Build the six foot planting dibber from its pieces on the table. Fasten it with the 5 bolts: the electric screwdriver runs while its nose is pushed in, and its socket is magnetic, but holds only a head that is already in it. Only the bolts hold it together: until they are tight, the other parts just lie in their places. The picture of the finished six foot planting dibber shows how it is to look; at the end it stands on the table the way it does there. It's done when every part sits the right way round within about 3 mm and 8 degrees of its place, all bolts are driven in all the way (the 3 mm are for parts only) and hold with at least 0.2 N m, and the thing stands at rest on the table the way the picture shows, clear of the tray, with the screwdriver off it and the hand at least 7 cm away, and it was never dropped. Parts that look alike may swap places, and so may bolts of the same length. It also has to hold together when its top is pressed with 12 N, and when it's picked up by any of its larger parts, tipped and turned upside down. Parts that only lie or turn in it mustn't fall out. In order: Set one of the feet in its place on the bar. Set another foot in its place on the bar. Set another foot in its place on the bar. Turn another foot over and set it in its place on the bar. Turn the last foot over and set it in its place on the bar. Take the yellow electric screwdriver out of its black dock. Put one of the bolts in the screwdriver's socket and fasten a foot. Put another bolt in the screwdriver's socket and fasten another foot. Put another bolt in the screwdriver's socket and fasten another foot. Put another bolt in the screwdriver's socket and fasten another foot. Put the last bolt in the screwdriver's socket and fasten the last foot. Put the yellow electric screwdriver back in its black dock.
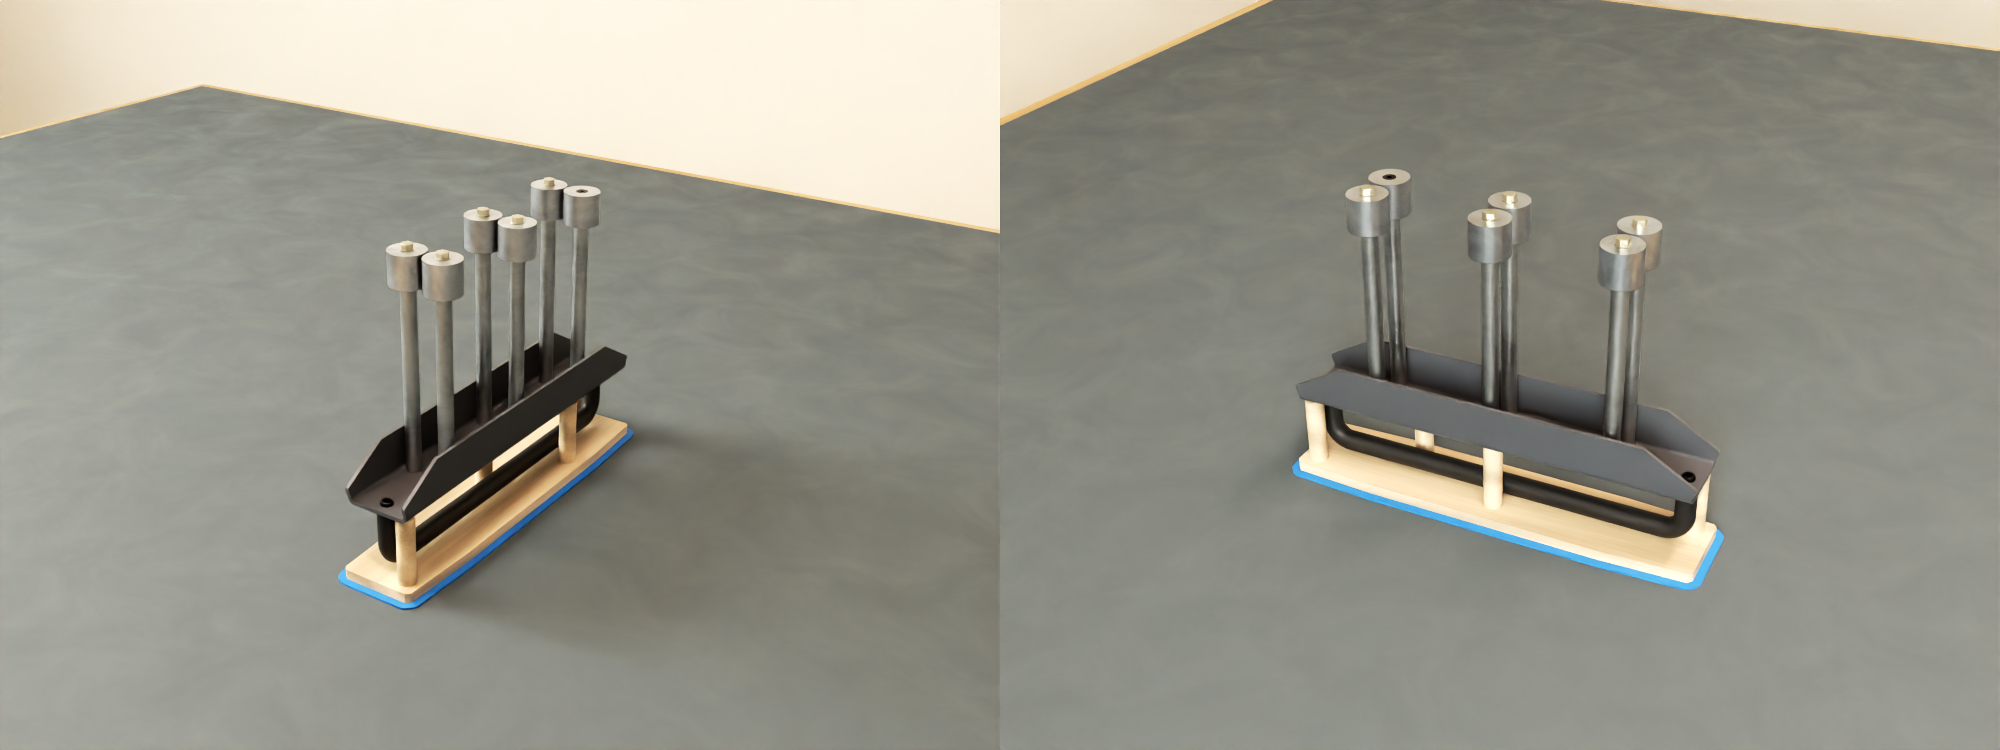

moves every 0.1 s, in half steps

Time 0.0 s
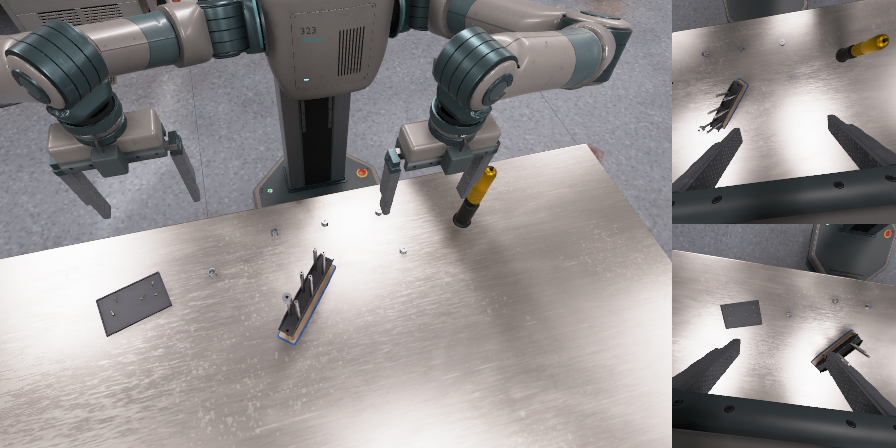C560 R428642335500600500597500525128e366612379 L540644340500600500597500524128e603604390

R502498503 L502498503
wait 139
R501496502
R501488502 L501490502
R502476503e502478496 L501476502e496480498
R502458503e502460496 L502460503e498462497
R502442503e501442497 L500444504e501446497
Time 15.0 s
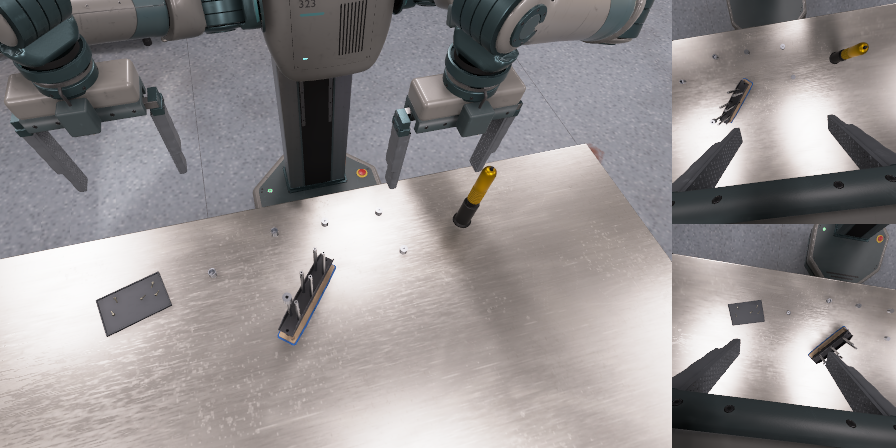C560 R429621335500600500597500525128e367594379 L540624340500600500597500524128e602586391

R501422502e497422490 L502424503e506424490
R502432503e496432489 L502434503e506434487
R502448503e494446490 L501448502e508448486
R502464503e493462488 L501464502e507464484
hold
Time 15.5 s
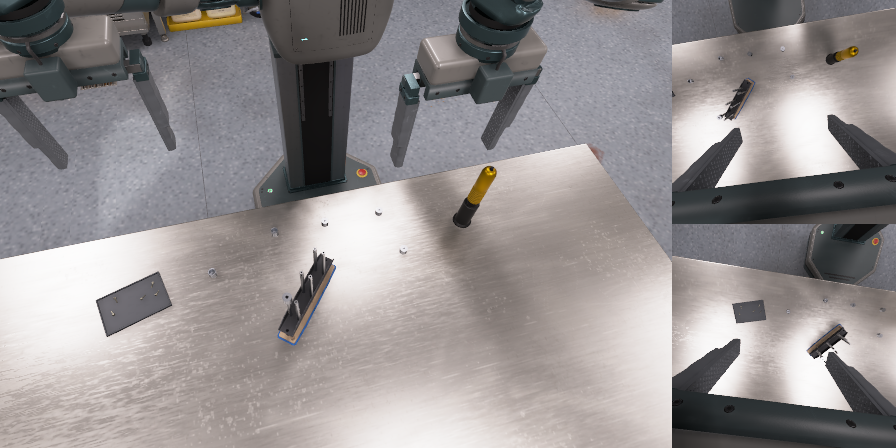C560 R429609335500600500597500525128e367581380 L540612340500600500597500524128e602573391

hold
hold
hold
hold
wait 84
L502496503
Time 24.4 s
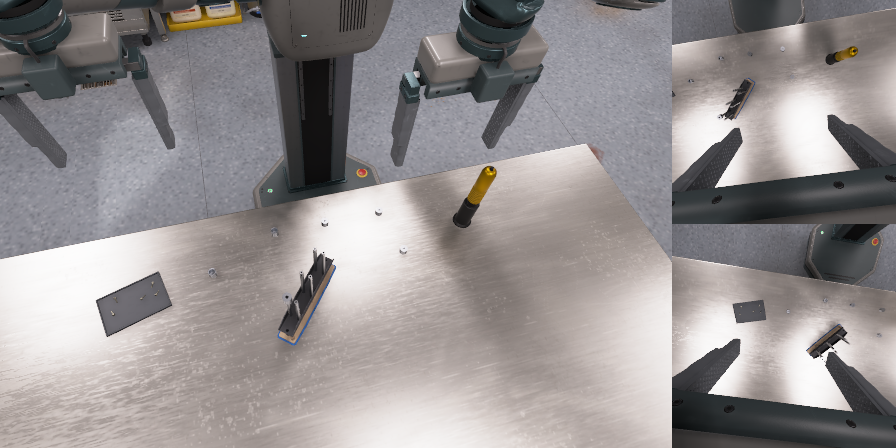C560 R428609335500600500597500525128e367580379 L540612340500600500597500524128e603572391

L502476508e494472510
L505456516500498500500e494442525
L515460537498496501500e516428546
L527488561498492501500e541438557
L529540562500490500500
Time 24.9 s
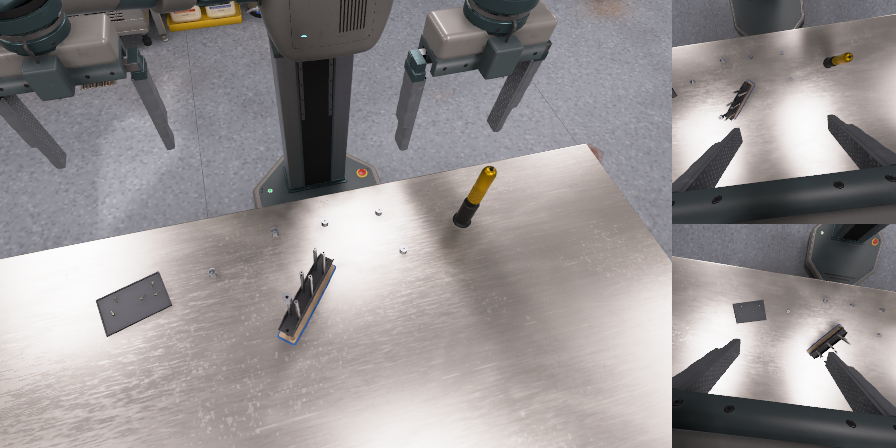C560 R428609335500600500597500525128e367580379 L542607345500600500596500526128e605562397

L522584545500486500500e549516520
L513618525501486502500
L508632514501484502500
L506636515501484502500e531564489
L509636515500482500500
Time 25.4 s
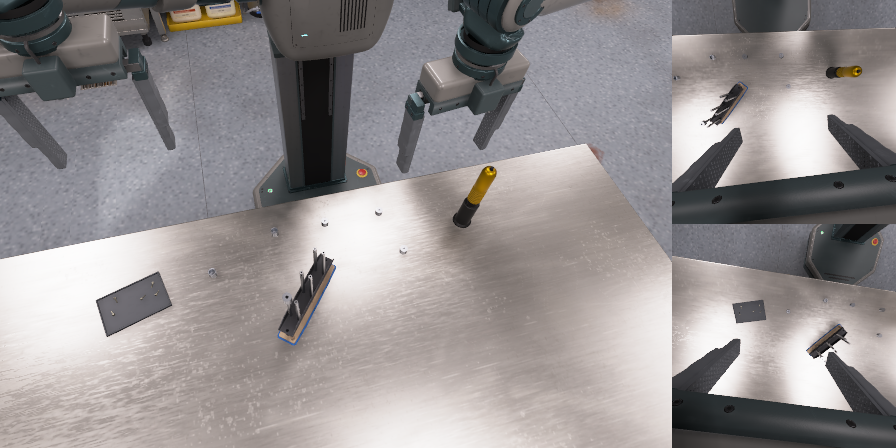C560 R428609335500600500597500525128e367580379 L545630350500600500593500536128e614569399

L510634517500482500500e526576485
L509636520500480500460
L509636523500480500460
L507634524500480500460
L505630520498482501460
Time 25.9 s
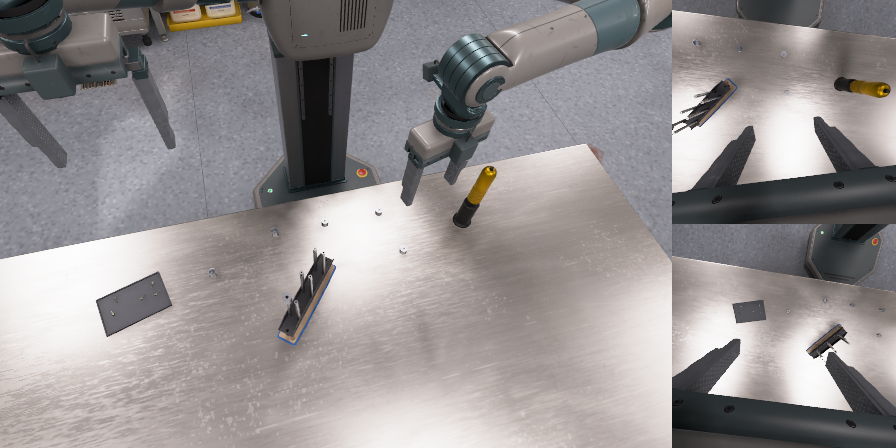C560 R429609335500600500597500525128e367580379 L546659354501600500587499549079e619585396

L506628518498482501460
L506628515498482501485e506572490
L506630515500482500500
L509630515500482500500
L509628520500484500500
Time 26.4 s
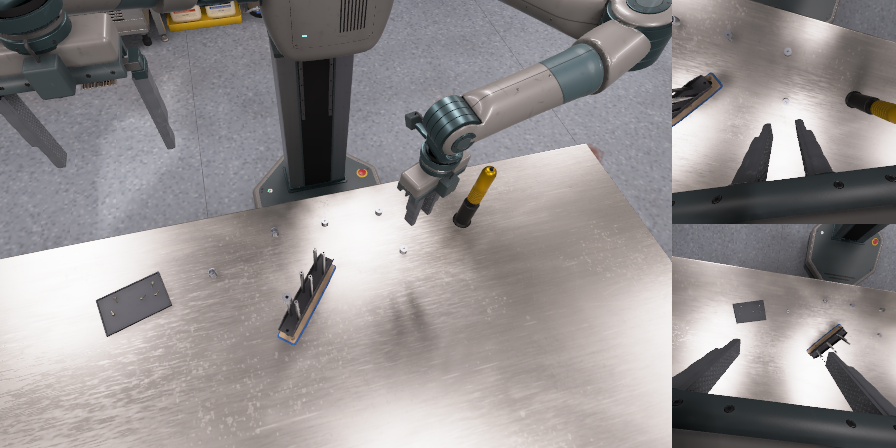C560 R428609335500600500597500525128e367580379 L548686357501600500580499561034e621600394

L509626520498484501500
L508626521498486501500e499578498
Re502498496 L505614516498488501500
L501600513
L502580511500494500500
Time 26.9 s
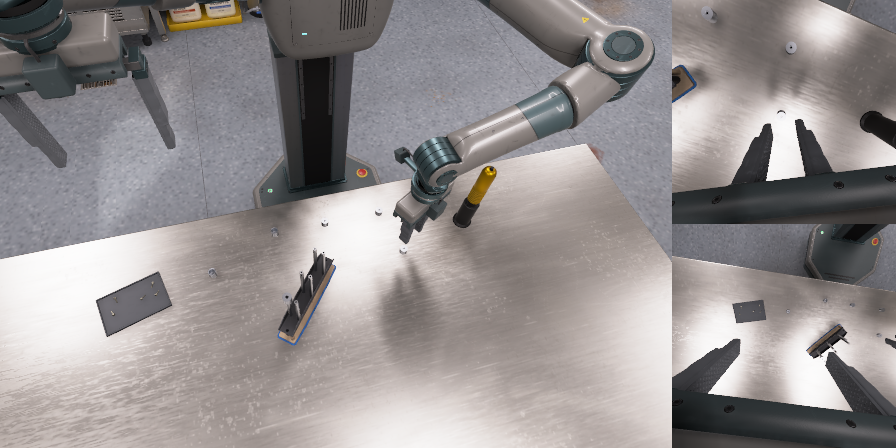C560 R428609335500600500597500524128e366580379 L549712360500600500573500568034e621617394

L501558506
L503536505
hold
hold
hold
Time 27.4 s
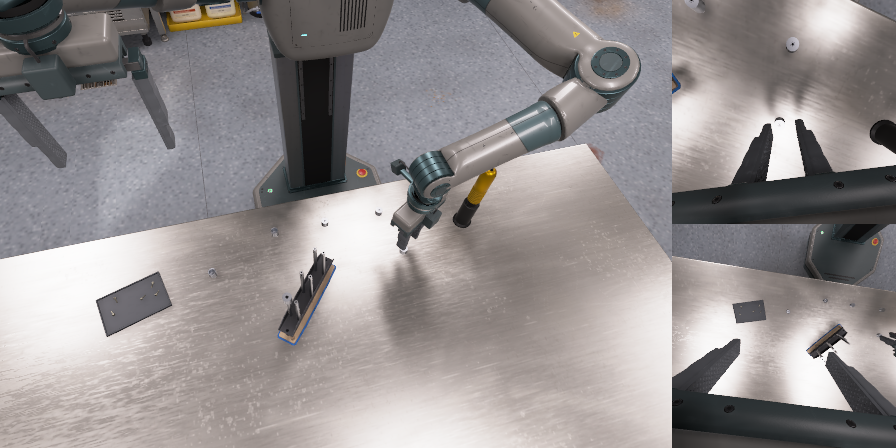C560 R428609335500600500597500525128e367580379 L549720361501600500572499569034e620622394

hold
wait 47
L500506500
L494520494
L492534491e483518491
L493538492
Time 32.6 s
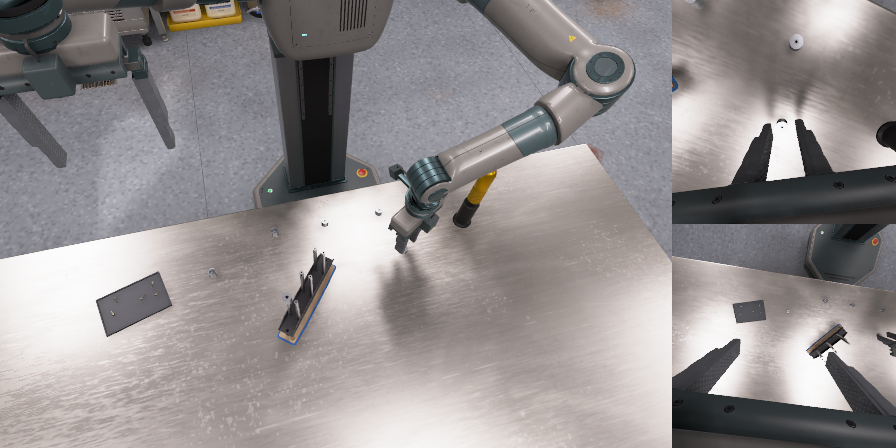C560 R429609335500600500597500525128e367580379 L548724360501600501572499569034e619624393

L499534494498500501500
L500528500
L503520501
hold
L501504502
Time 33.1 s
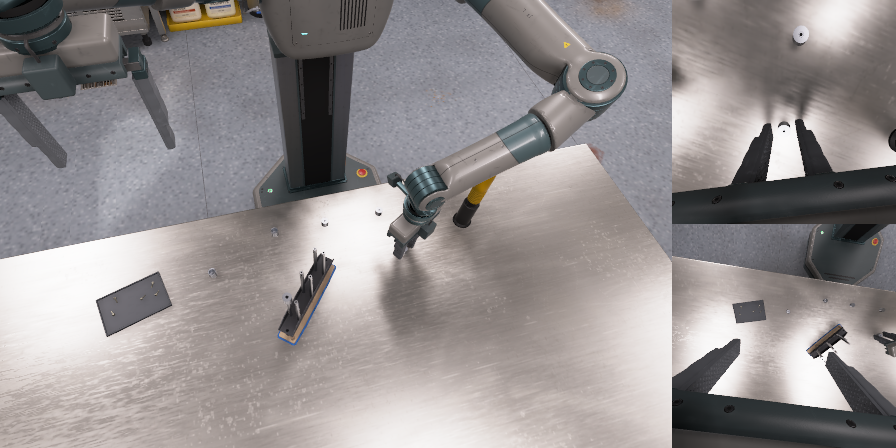C560 R429609335500600500597500525128e366579379 L548729359500600500572500569034e618627393

hold
L502500503500500500466
hold
L502498503
hold
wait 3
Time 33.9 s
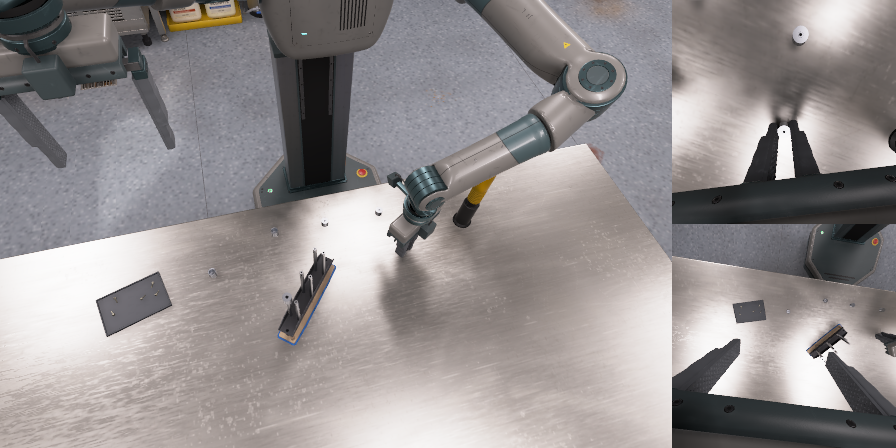C560 R428609335500600500597500525128e366579379 L548729359500600500572500569018e618627393

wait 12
L496484498
L490460492500498500500
L475436478500496500500
L454422462500492500500
L434414451500490500500
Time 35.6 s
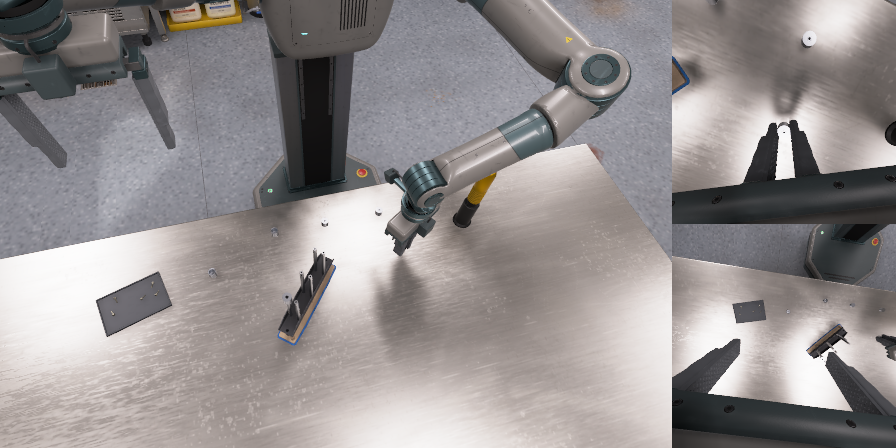C560 R429609335500600500597500525128e366579379 L544721356500600500571500571018e615623391

L422406446500488500500
L415404443500486500500
L413404440498484501500
L412408438498484501500
L414408437498484501500
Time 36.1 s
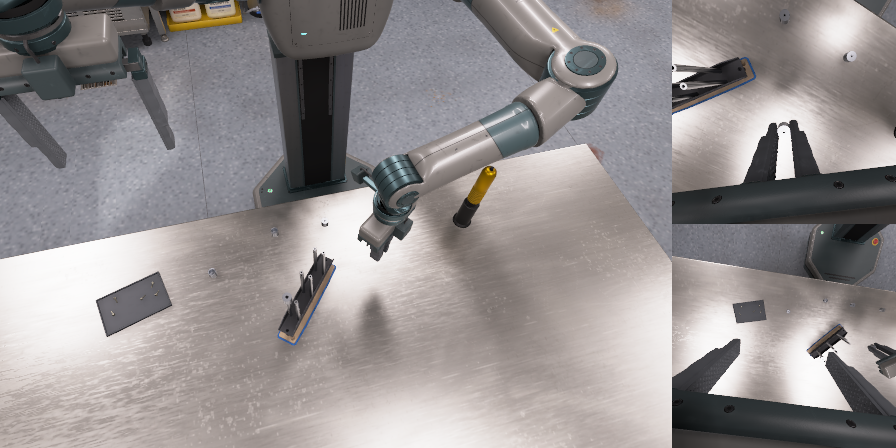C560 R428609335500600500597500525128e366579379 L527702343500600500563500578018e600613381

L413408440498484501500
L413410440498482501500
L412418438498482501500e392458471
Re502502496 L409428433500482500500
L403450427499484498500
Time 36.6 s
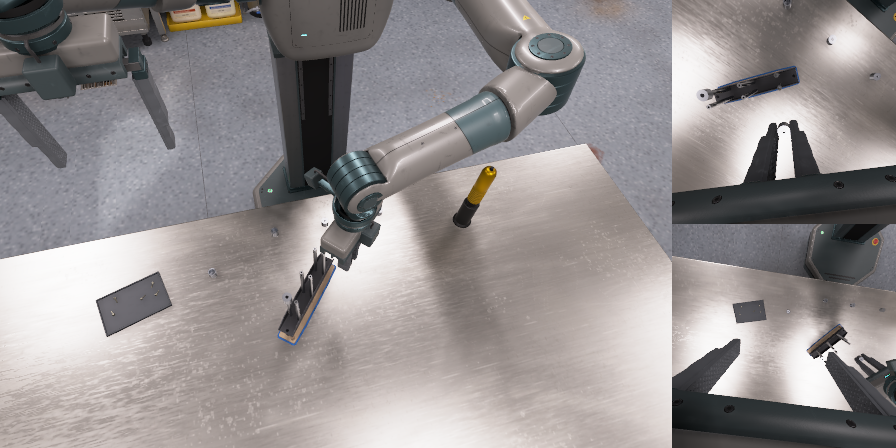C560 R428609335500600500597500525128e367580379 L508684329500600501553499585018e579604375

L398472421498486501500
L401498426497488499500
L413512435496490500500
L437522452
L460528468496496500500
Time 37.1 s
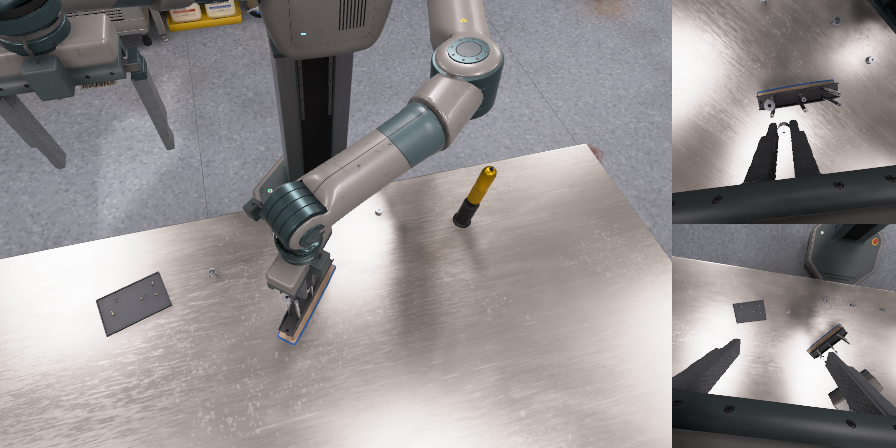C560 R428609335500600500597500525128e367579379 L488682314500600501545499589018e550606373

L481526483
L492518495
hold
hold
hold
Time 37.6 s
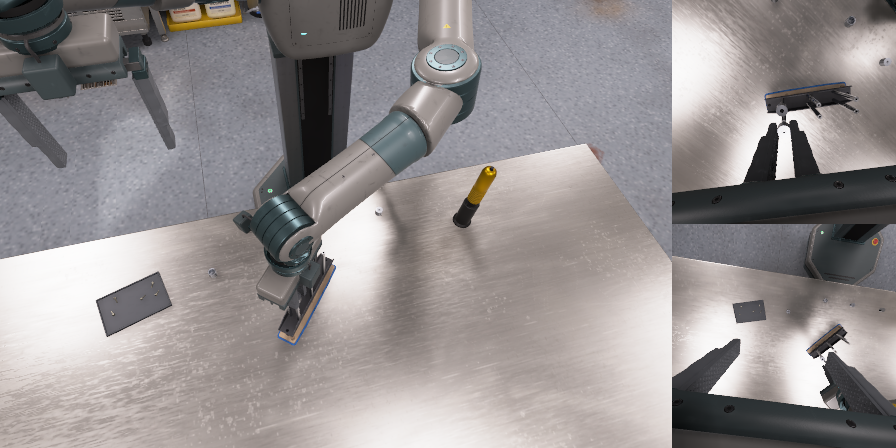C560 R429609335500600500597500525128e367579379 L485686312500600500544500590018e545609373

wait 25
L502498503
L502502503
L501506502
L499510503
L499512503
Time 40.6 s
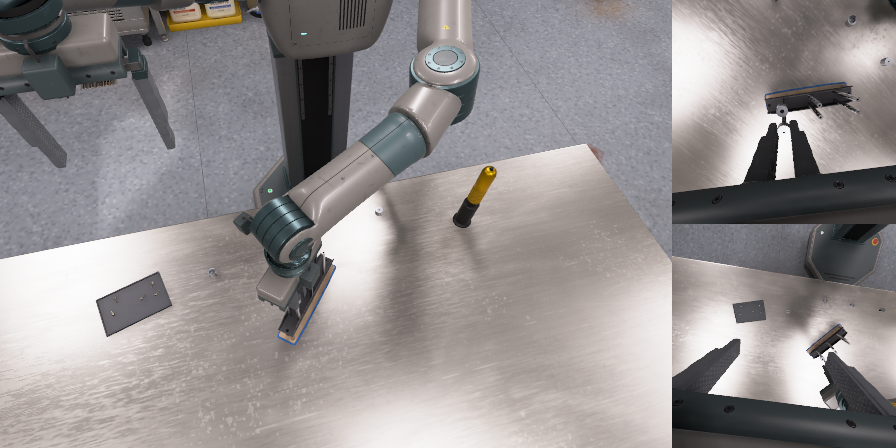C560 R428609335500600500597500525128e367579379 L485687312500600500544500590018e544610373

L499512503
L499510503
L499510503
L500510504
L500510504
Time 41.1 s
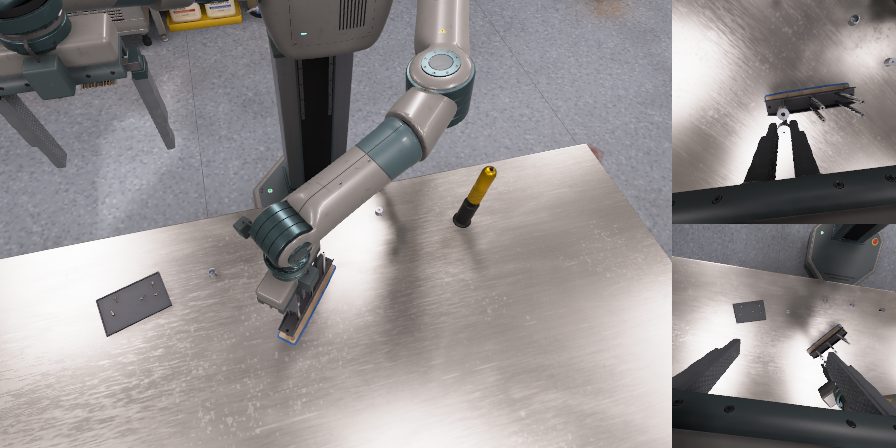C560 R428609335500600500597500525128e367579379 L485690312500600500544500590018e543612373

L500512504
L500512504
L500510504
L502508503
L502506503
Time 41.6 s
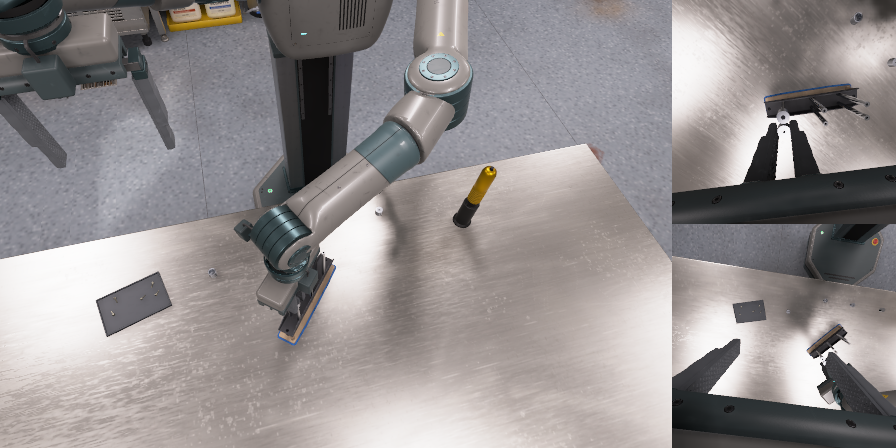C560 R428609335500600500597500525128e367579379 L484693312500600500544500590018e543613373

L502504503
L501502502
L501502502
L502502503
L502502503
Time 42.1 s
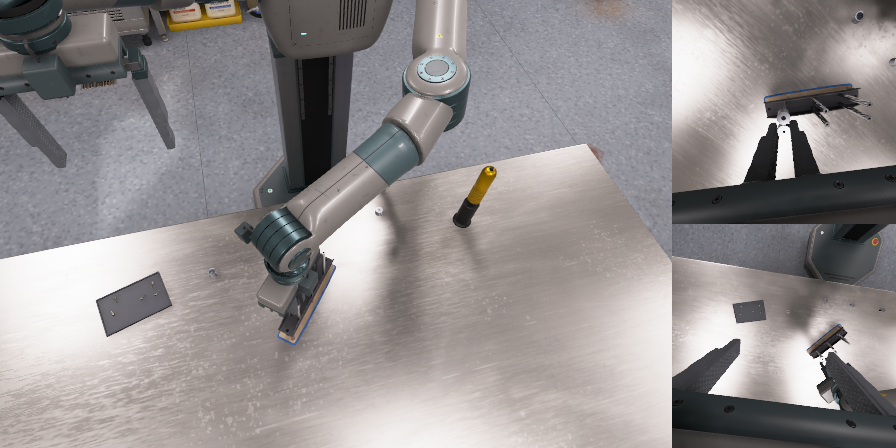C560 R428609335500600500597500525128e367579379 L484694312500600500544500590018e542614374

L504502502
hold
L502498503
hold
hold
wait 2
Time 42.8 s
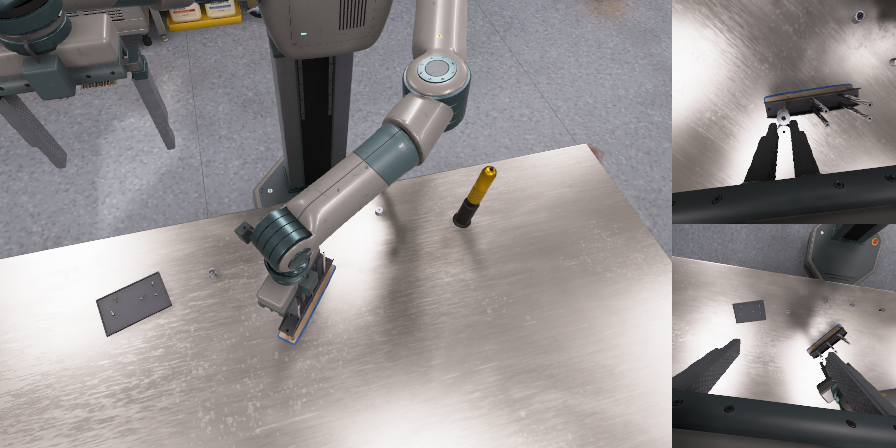C560 R428609335500600500597500525128e367579379 L484694312500600500544500590018e542614374

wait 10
L504498502
L505496504
hold
L506496506
hold
L503498505
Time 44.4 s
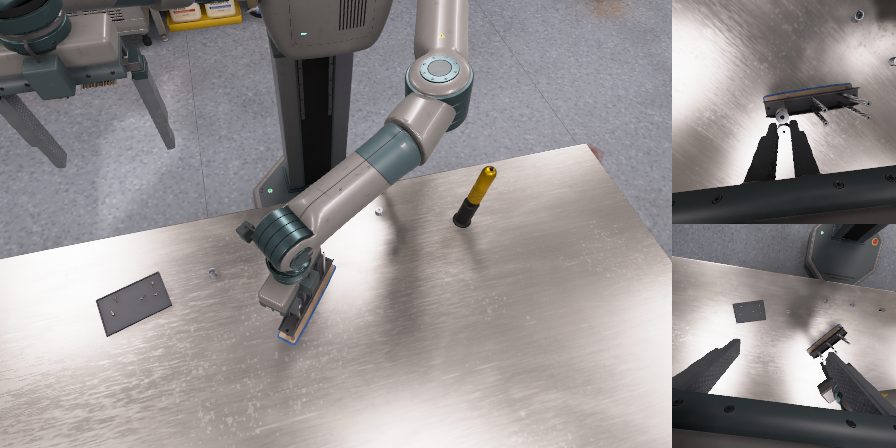C560 R428609335500600500597500525128e367579379 L485694312500600500544500590018e543614373

hold
hold
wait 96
L500498504500500500514
L500498504500500500512
hold
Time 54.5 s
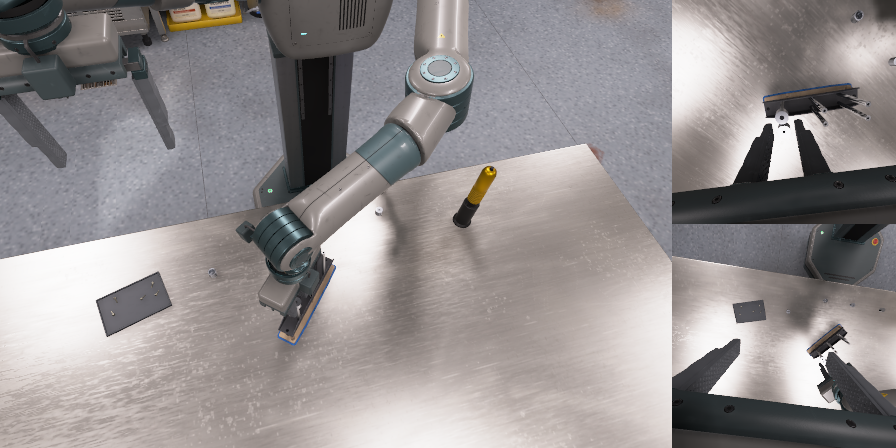C560 R428609335500600500597500525128e367579379 L485694312500600500544500590031e543614373

L502498503
L502494503
L502486503
L503472505
L505454509500502500500
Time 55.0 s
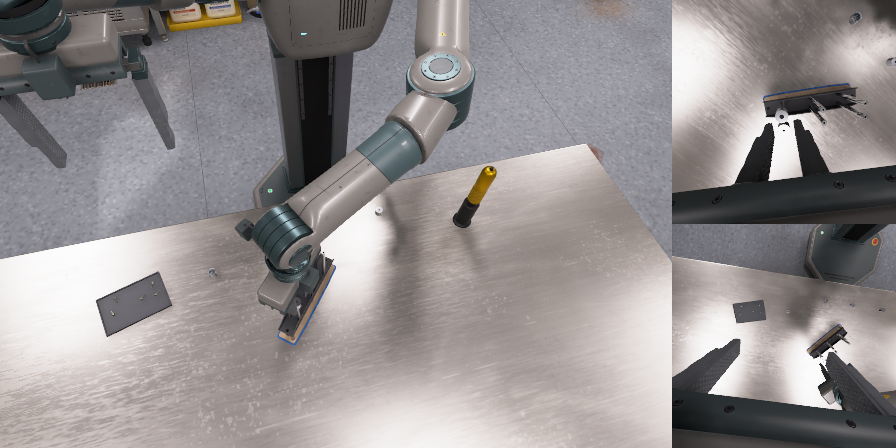C560 R428609335500600500597500525128e367579379 L485692312500600500544500590030e544613373

L506442522500510500500
L511440554500526500500
L516450590500544500500
L524464616500558500500
L530478629503568501500
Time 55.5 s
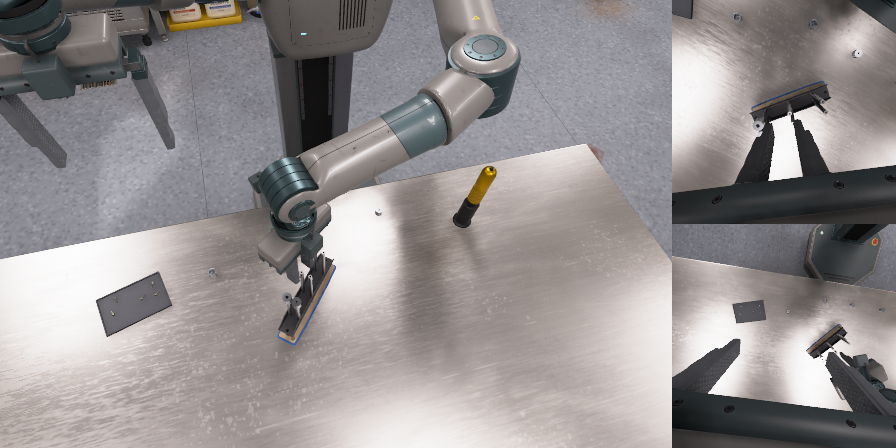C560 R429609335500600500597500525128e367579379 L488682326500600499566501575030e557604373

L530490633503576501500
L529504636503584501504
L527518635502588499500
L526534631502590499500
L527554624503590498500
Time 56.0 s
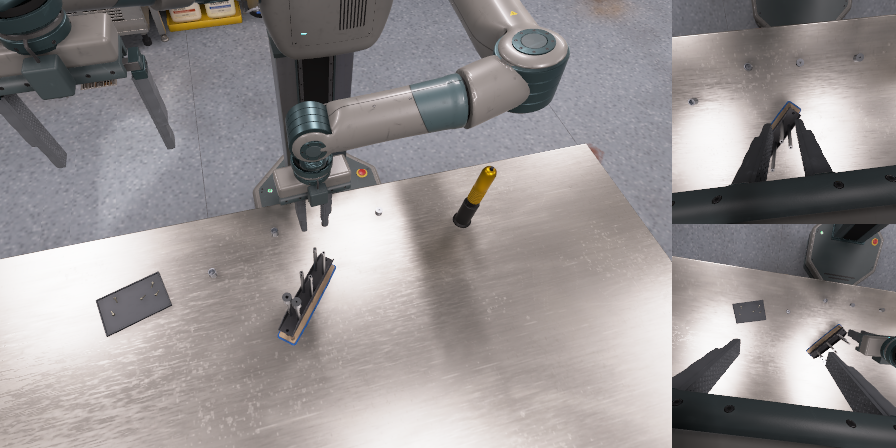C560 R428609335500600500597500525128e366579379 L493685353500600498597500524034e574603374

L526572610504590500500
L523592593504588500500
L521602578503584501500
L519610572502576499500e508562502
Re502502496 L516604567500566500500
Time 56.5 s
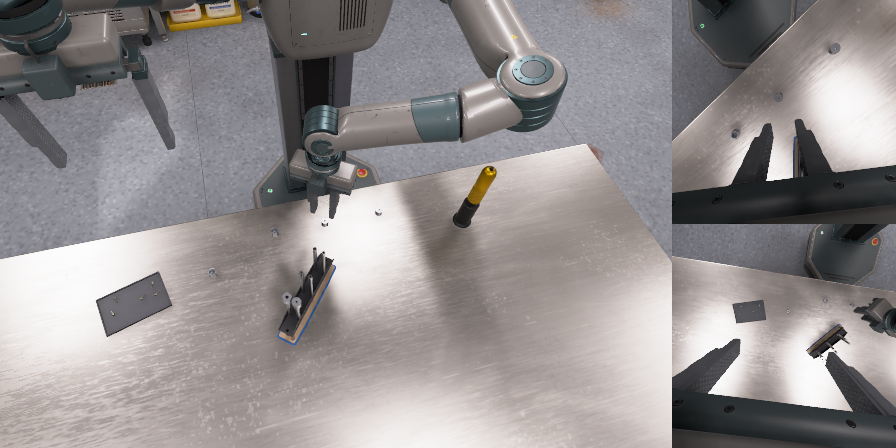C560 R429609335500600500597500525128e367580379 L498705371500600500593500463034e580614375

L513592557500552500500
L508574544500540500500
L505562532500526500500
L502546520500516500500
L502524511
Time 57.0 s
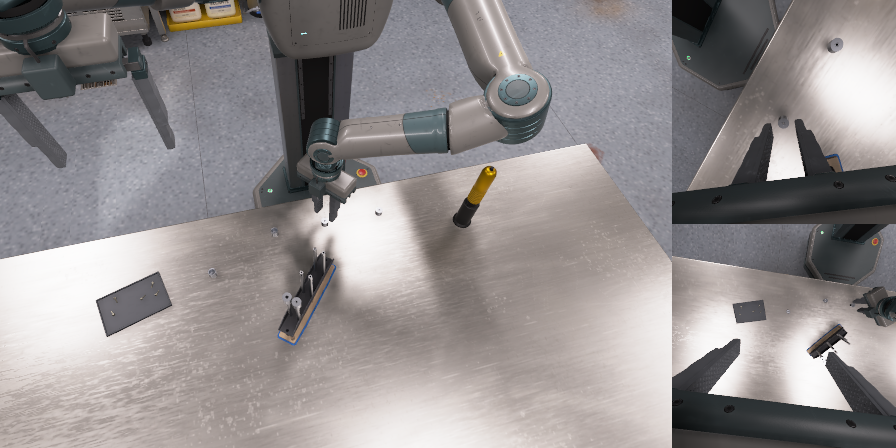C560 R428609335500600500597500524128e367579379 L499720379500600500581500442034e579623376

hold
hold
hold
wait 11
L501504502
L498518501
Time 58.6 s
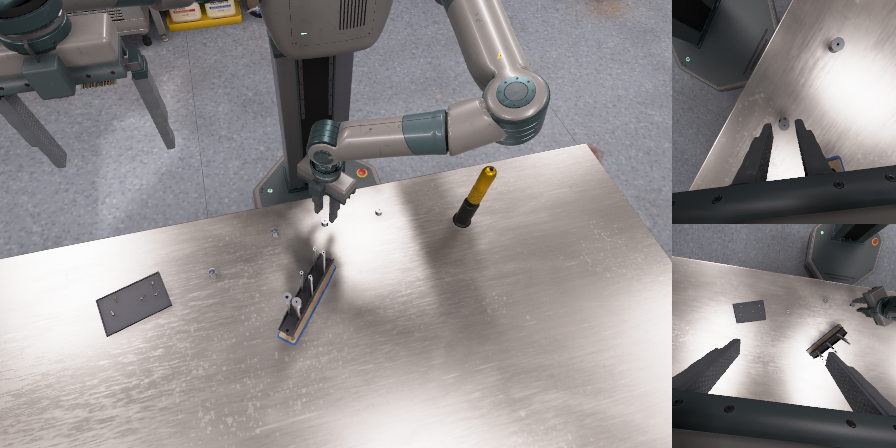C560 R428609335500600500597500525128e367579379 L499721379500600500581500442034e579623376

L497532499
L496538500
L498536501
L501532502
L503524501
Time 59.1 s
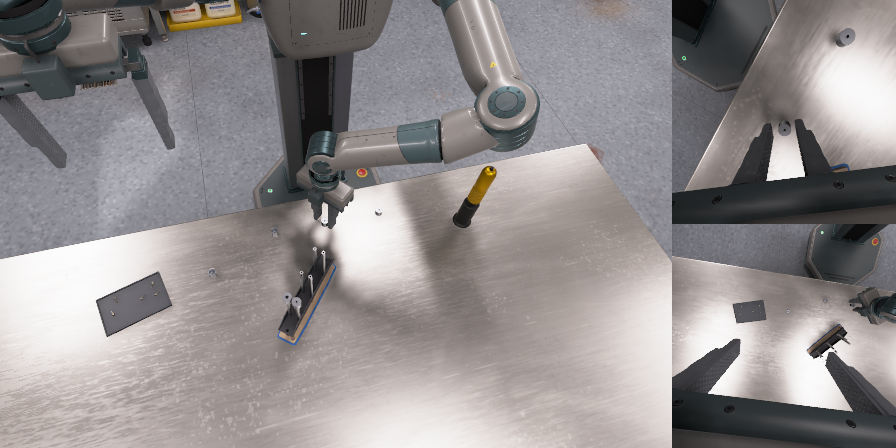C560 R428609335500600500597500525128e367579379 L498728379500600500581500442034e577629376

L503514501
L501506502
hold
hold
L501498502500500500466
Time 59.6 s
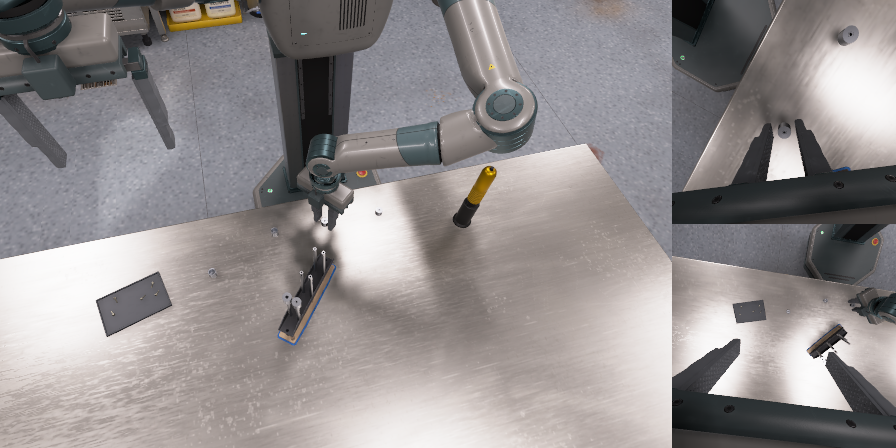C560 R428609335500600500597500525128e367579379 L498730379500600500581500442034e577630376

hold
hold
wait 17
L501490502
L501468497500496500500
L498442489500488500500
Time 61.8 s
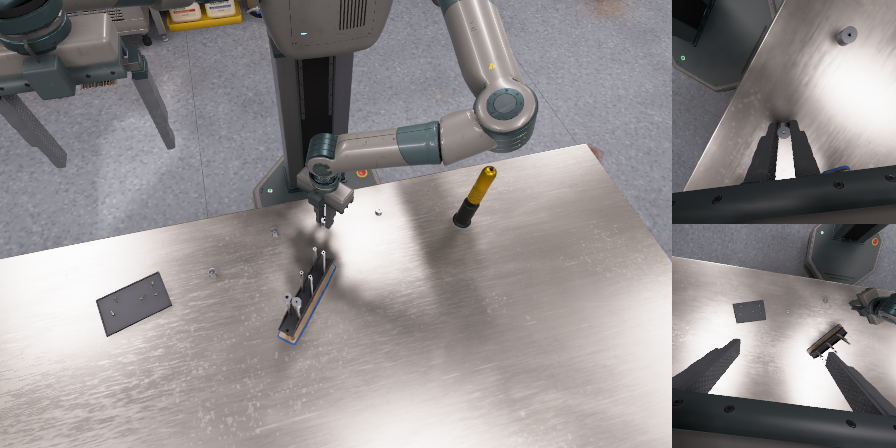C560 R428609335500600500597500525128e367579379 L498728378500600500581500442018e577629376

L498416473500470500500
L499402459500452500500
L499394447500434500500
L500392442500422500500
L500388442500412500500
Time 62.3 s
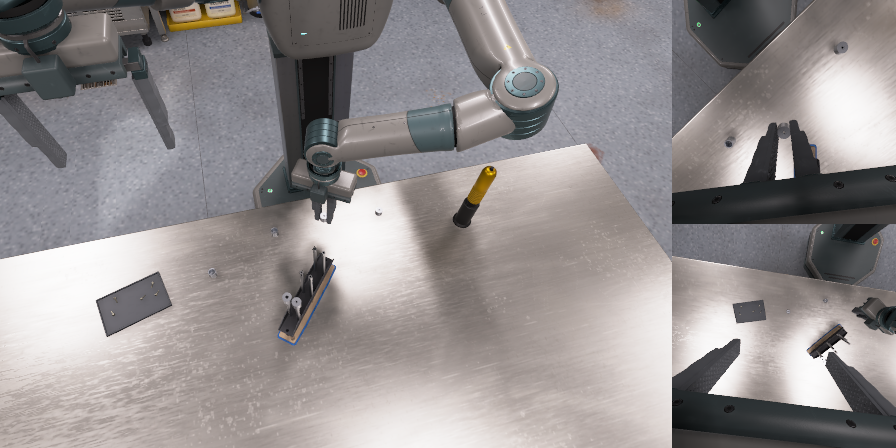C560 R428609335500600500597500525128e367579379 L498709370500600500597500474018e579618375

L501386439500408500500
L500384437500406500500
L500388430500408500500
L499404419498412501500
L498428410498422501500
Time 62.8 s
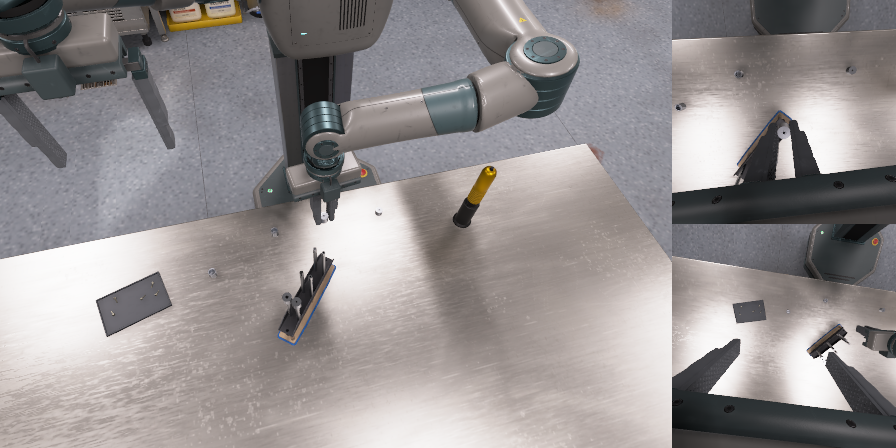C560 R428609335500600500597500525128e367579379 L498686355500600501592500540018e579605375

L501464411500438500500
L502492420499454498500
L505516441497470499500
L505526465497482499500
L504520484
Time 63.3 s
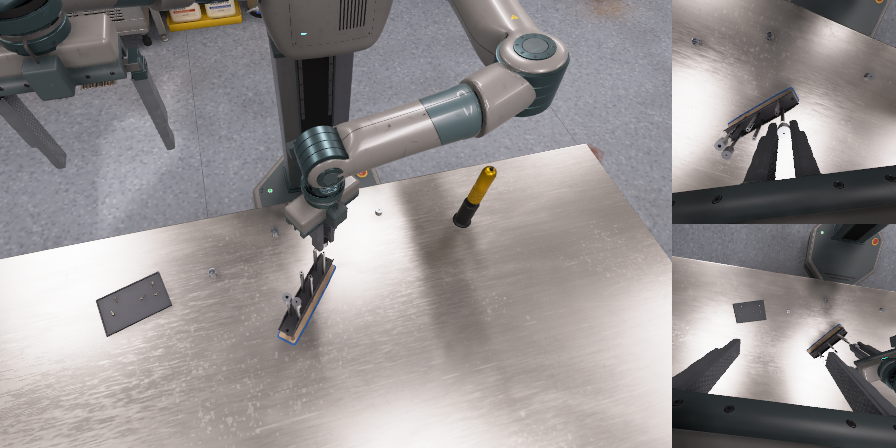C560 R428609335500600500597500525128e367579379 L498684339500600501573499568018e575605374

L502508496498496501500
hold
hold
hold
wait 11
L501502502
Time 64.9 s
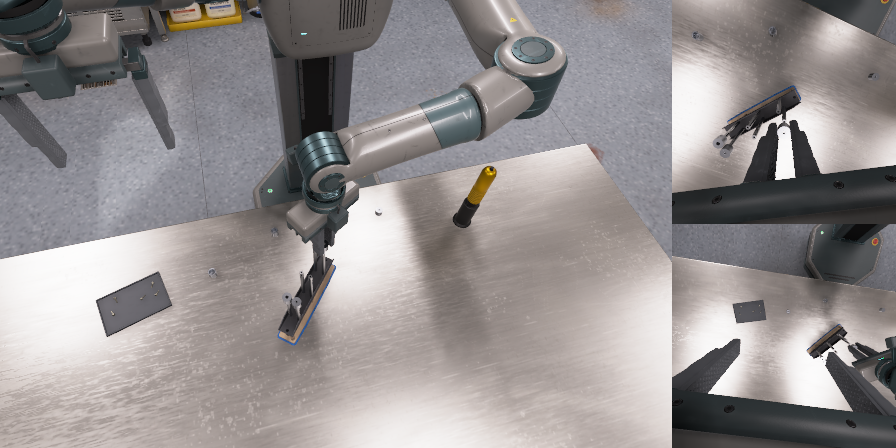C560 R428609335500600500597500525128e367579379 L498685339500600500572500570018e575606374

L501506502
L499512503
L499514503
L499514503
L499512503
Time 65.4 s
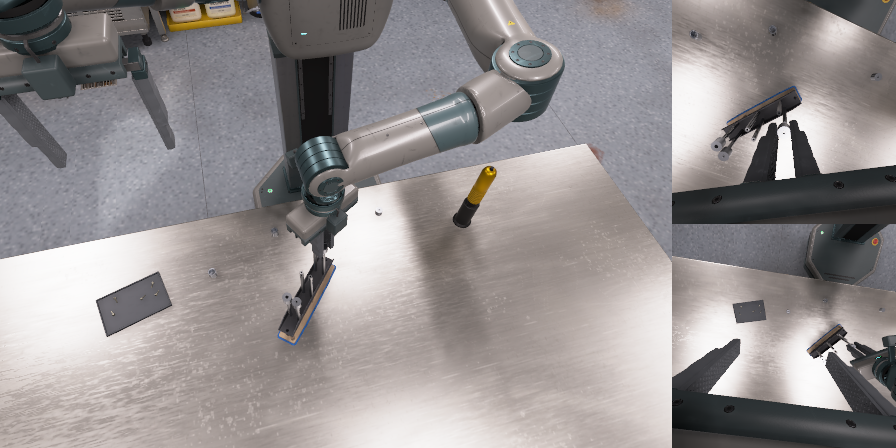C560 R428609335500600500597500525128e367579379 L498687338500600500572500570018e574607374

L500512504
L500514504
L502514503
L502514503
L502512503
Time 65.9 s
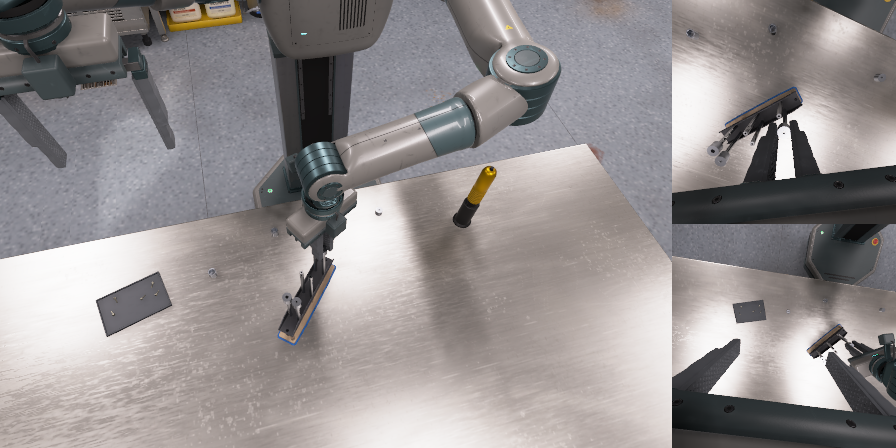C560 R428609335500600500597500525128e367579379 L497691339500600500572500570018e574609374

L502512503
L502512503
L502510503
L502508503
L503506501
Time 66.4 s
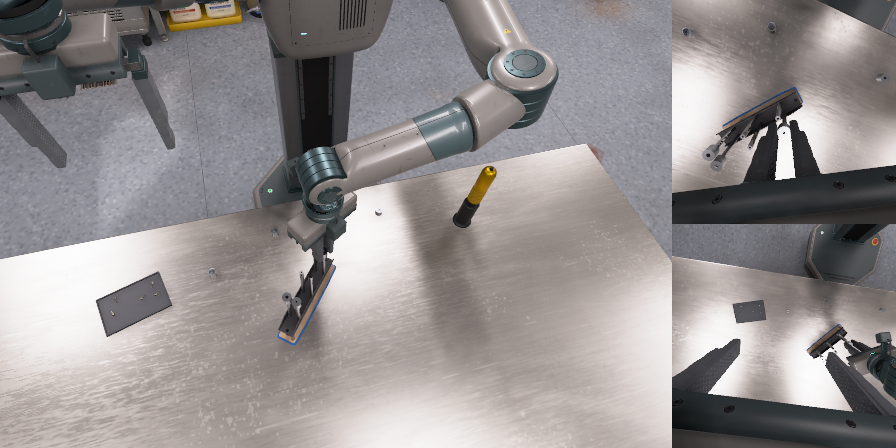C560 R428609335500600500597500525128e367579379 L498693339500600500572500570018e574611374

hold
L503502501
hold
L502502503
L502502503
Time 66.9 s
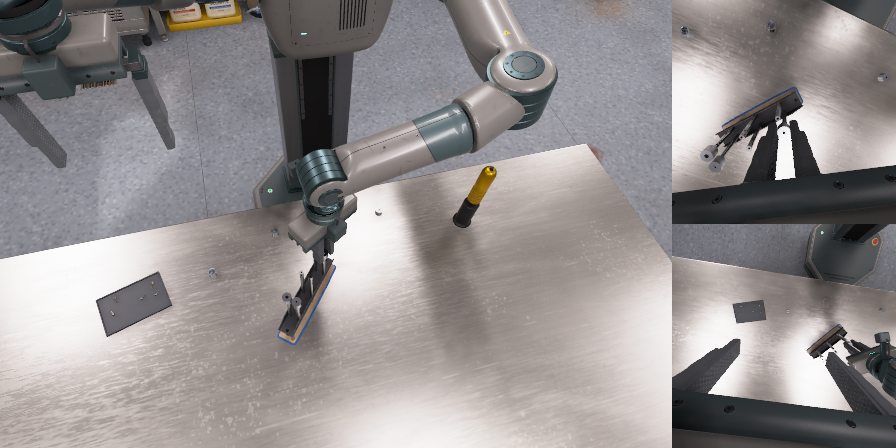C560 R428609335500600500597500525128e367579379 L498694339500600500572500570018e574612374

L500502504
L500502504
L500504504
L501498502
L502498503
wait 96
